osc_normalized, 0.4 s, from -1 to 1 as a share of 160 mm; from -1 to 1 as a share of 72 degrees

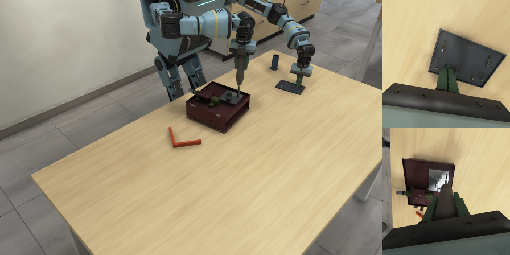R 524 -189 1039, 1 0 -100, 87 49 1, 36. L 605 276 775, 0 0 -100, -95 -32 0, 2. Base. Camera 1332 -1324 1768, -55 55 -62, 71 70 0

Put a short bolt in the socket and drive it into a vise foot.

[0.001, -0.001, -0.006, 0.000, 0.000, 0.000, 1.00, 0.000, 0.000, 0.000, 0.000, 0.000, 0.000, 1.00, 0.000, 0.000, 0.000]
